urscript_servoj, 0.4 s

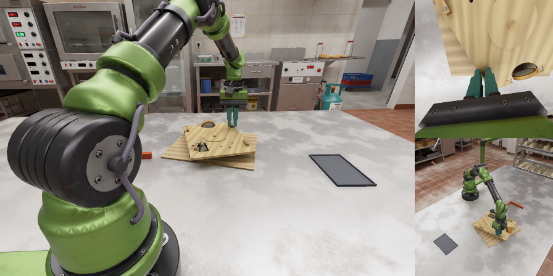R joints 26 52 2 64 -23 76 -39, 501 -234 57, 0 -1 -100, 11 99 -1, 11. Camera -174 -122 314, 90 -2 -43, -3 -100 -1
servoj([0.4496, 0.9074, 0.0266, 1.1128, -0.3985, 1.3186, -0.6799])
rq_move(225)

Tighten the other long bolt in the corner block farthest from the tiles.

servoj([0.5205, 0.9251, 0.1500, 1.0857, -0.5129, 1.3457, -1.2804])
